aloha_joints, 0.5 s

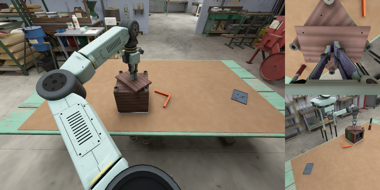R joints -48 107 78 79 75 104 11, 785 62 229, 0 0 -100, -72 -70 0, 7. Torso joints 608. Base. Head 0 43. Camera 239 0 583, 73 0 -68, 0 -100 0
[-0.842, 1.861, 1.360, 1.387, 1.315, 1.820, 0.188, 0.06, 0.608, 0.000, 0.000, 0.000, 0.005, 0.751]

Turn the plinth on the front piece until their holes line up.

[-0.840, 1.865, 1.332, 1.348, 1.325, 1.857, 0.488, 0.00, 0.608, 0.000, 0.000, 0.000, 0.005, 0.751]
